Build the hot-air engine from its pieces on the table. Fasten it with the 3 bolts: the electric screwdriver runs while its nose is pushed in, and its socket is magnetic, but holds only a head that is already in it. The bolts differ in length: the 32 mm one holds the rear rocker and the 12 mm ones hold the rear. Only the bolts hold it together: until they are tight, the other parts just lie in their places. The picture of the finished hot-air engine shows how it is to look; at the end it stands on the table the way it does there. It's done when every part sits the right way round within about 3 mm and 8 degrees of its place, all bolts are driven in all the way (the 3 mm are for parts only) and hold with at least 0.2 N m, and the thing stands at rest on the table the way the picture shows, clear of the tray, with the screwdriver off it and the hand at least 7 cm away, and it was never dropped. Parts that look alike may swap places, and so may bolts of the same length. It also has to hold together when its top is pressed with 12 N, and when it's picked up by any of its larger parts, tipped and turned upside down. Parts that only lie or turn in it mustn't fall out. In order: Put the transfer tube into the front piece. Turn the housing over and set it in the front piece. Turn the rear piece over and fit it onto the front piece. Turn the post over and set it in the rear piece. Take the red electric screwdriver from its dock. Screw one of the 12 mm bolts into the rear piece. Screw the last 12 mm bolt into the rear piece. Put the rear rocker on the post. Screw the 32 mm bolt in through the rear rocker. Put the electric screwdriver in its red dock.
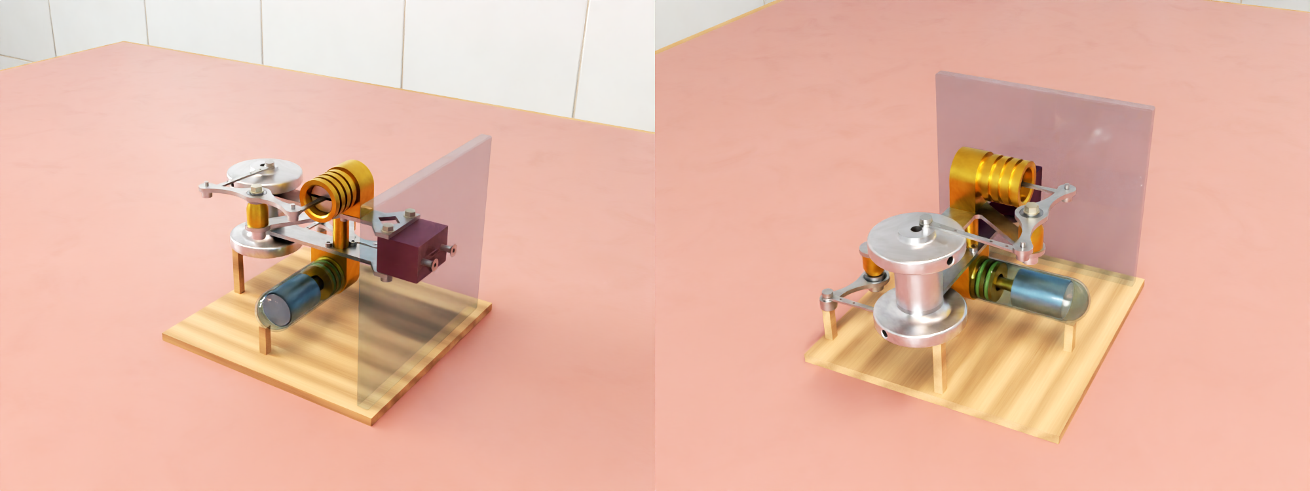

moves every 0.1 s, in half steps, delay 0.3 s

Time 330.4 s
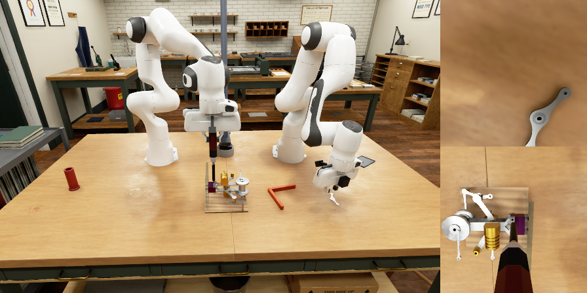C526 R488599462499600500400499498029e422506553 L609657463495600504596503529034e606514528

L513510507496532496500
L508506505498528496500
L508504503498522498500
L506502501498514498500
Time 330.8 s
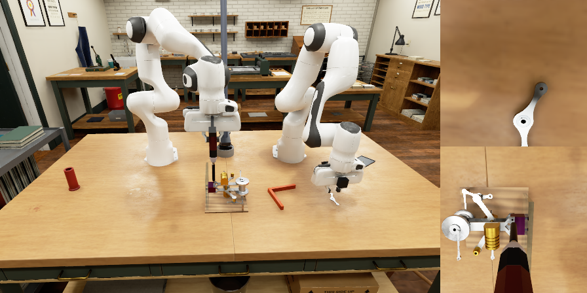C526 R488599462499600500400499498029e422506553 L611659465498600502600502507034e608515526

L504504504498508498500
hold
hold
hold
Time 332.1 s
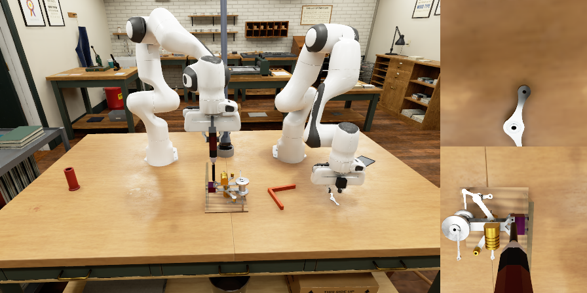C526 R488599462499600500400499498029e422506553 L613660465500600500600500494034e609515526

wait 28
R502500500
R504506498
R504510498
R502510498
R502508500
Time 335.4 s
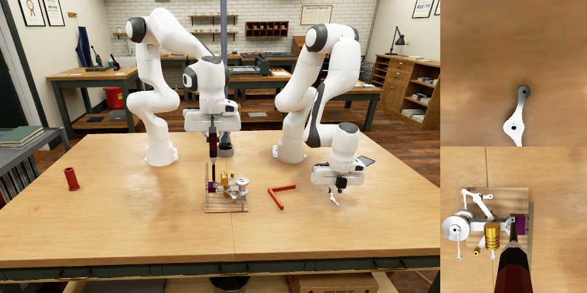C526 R488600462499600500400499498029e422506553 L613660465500600500600500494034e609515526

R500504500
hold
hold
hold
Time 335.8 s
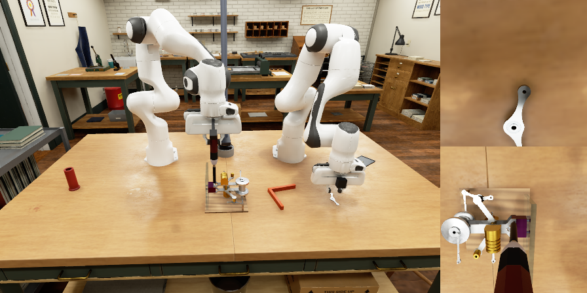C526 R489602462499600500400499498029e423506552 L613660465500600500600500494034e609515526

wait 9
R500500500
R500502500
R500506500
R500508500
R500506500
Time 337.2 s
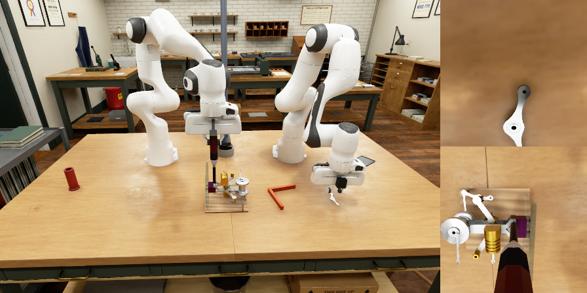C526 R489602462499600500400499498029e423506551 L613660465500600500600500494034e609515526

hold
hold
hold
hold
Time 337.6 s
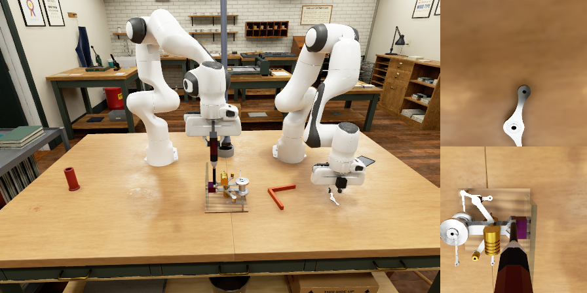C526 R489603462499600500400499498029e423506551 L613660465500600500600500494034e609515526

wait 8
R500500500
R500504500
R500506500
R500508500
R500508500
R500512500
hold
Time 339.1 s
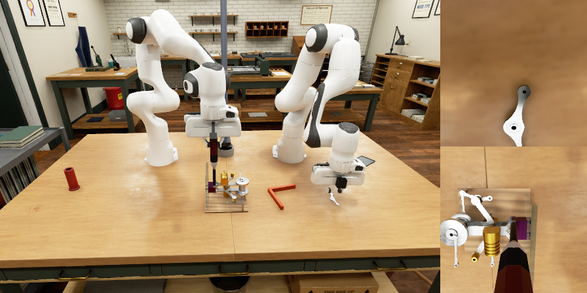C526 R489604462499600500400499498029e423506550 L613660465500600500600500494034e609515526

R500510502
R498508502500500500500
hold
hold
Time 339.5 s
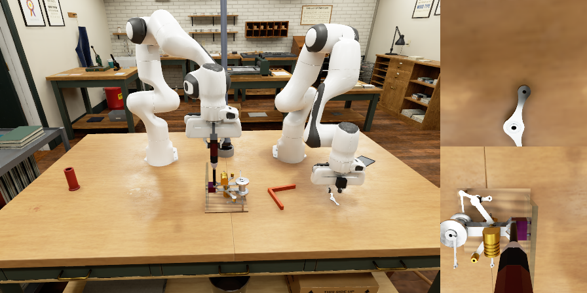C526 R489605462499600500400499498029e423506550 L613660465500600500600500494034e609515526

hold
R500510500
hold
hold
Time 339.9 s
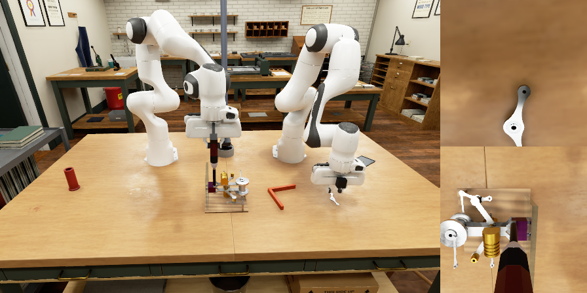C526 R489605462499600500400499498029e423506550 L613660465500600500600500494034e609515526

R498508502
hold
hold
hold
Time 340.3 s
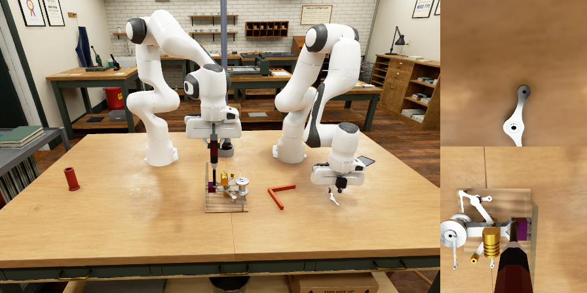C526 R489605462499600500400499498029e423506549 L613660465500600500600500494034e609515526

R498510502
hold
hold
R500508500
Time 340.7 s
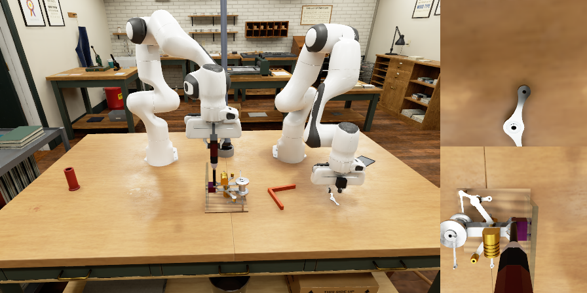C526 R489605462499600500400499498029e423506549 L613660465500600500600500494034e609515526

hold
hold
hold
R498510502
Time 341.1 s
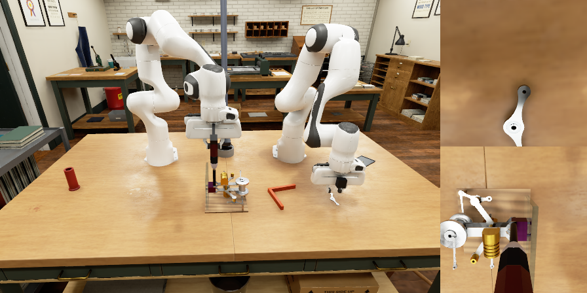C526 R489606462499600500400499498029e423506549 L613660465500600500600500494034e609515526

hold
hold
hold
R500510500
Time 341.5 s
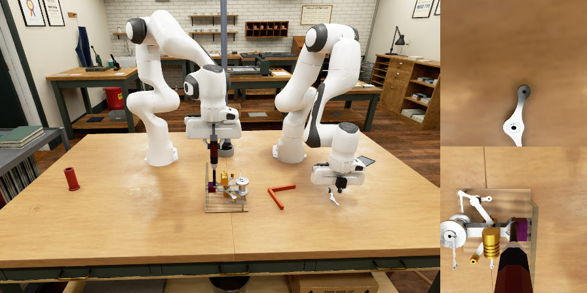C526 R489606462499600500400499498029e423506549 L613660465500600500600500494034e609515526

hold
hold
R498508502
hold
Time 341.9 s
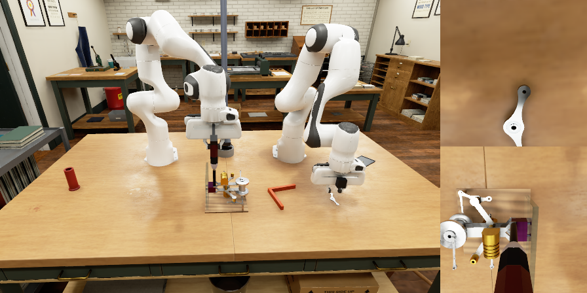C526 R489606462499600500400499498029e423506549 L613660465500600500600500494034e609515526

hold
hold
hold
hold
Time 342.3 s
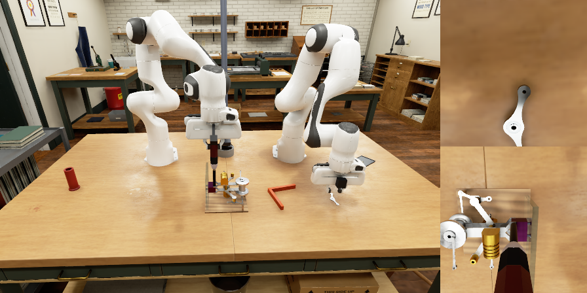C526 R489606462499600500400499497029e423506549 L613660465500600500600500494034e609515526

hold
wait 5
R500502500
R500494500
R498486504
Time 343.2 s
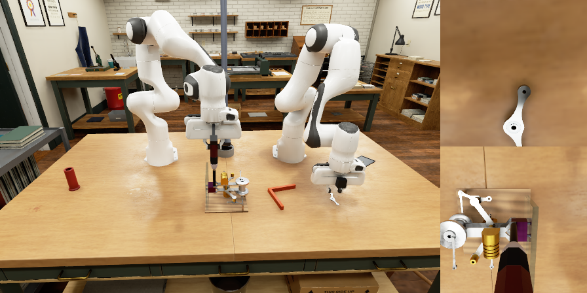C526 R489606462499600500400499498029e423506549 L613660465500600500600500494034e609515526

R499482508
R500480518
R501490530
R501496532
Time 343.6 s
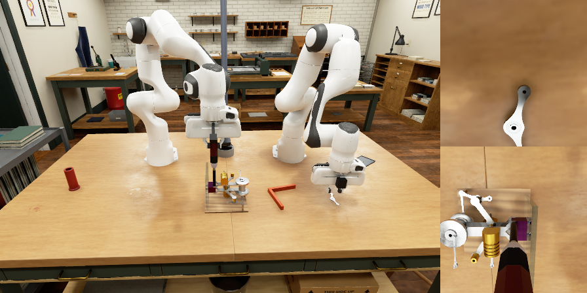C526 R488604463499600499400499498029e423506551 L613660465500600500600500494034e609515526

R500496528
R499496516
hold
hold
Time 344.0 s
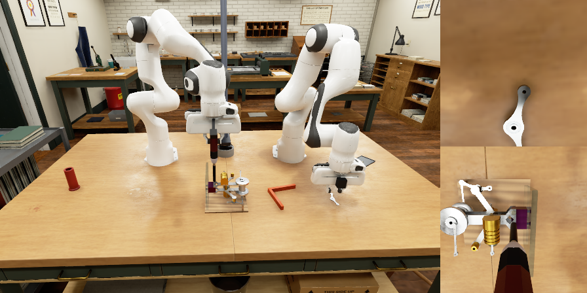C526 R488602469499600500400499498029e422506556 L613660465500600500600500494034e609515526

hold
hold
R500498500
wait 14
R500500500
R500502498
R500506500
R500506500
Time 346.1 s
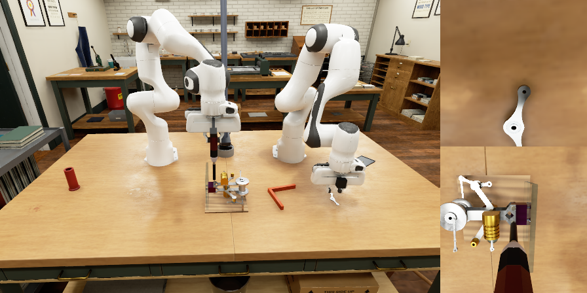C526 R488603469499600500400499498029e422506557 L613660465500600500600500494034e609515526

R502506500
R502506500
R500508500
R500508500
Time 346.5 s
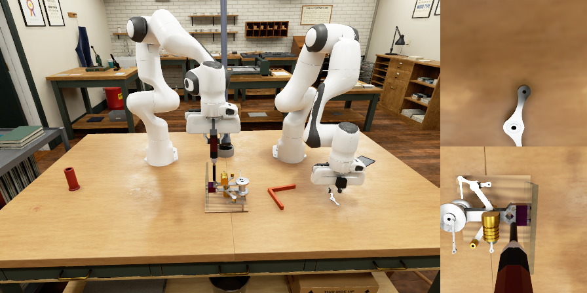C526 R489604469499600500400499498029e422506556 L613660465500600500600500494034e609515526

R500512500
R500514500
R498514500
hold
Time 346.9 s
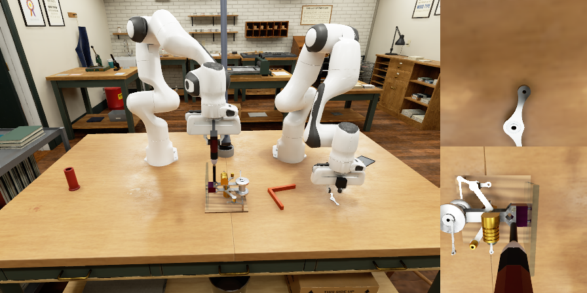C526 R489605469499600500400499498029e422506555 L613660465500600500600500494034e609515526

hold
hold
R500508502
hold
